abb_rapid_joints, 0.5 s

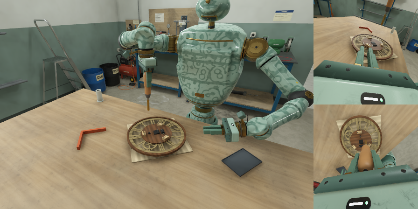R joints 107 34 -82 95 142 -126 -34, 510 -154 298, 0 0 -100, -63 -78 0, 34. L joints 34 52 -47 100 -50 39 -102, 498 137 129, 35 -92 -16, -94 -35 0, 12. Torso joints 287. Base. Camera 1099 246 578, -75 -45 -49, -51 86 -1
T_ROB_R: MoveAbsJ [107.2,33.5,-82.4,94.7,142.2,-126.4,-33.8], vmax, fine, tool0;
T_ROB_R: g_MoveTo 34.1;
T_ROB_L: MoveAbsJ [33.6,52.1,-47.3,99.6,-50.2,38.9,-102.4], vmax, fine, tool0;
T_ROB_L: g_MoveTo 11.6;
Set_torso [287.0];
Set_base [0.0,0.0,0.0];

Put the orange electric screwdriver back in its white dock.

T_ROB_R: MoveAbsJ [106.6,46.3,-81.6,102.6,143.5,-127.9,-37.7], vmax, fine, tool0;
T_ROB_R: g_MoveTo 24.3;
T_ROB_L: MoveAbsJ [33.6,52.1,-47.2,99.7,-50.1,38.8,-102.4], vmax, fine, tool0;
